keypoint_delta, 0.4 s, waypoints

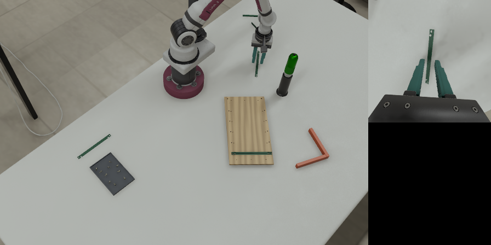R 322 1322 1196, 1 100 0, -99 1 17, 24. Camera 1345, 0 83 55, 100 0 0

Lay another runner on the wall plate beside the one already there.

R498505500496500501505500499
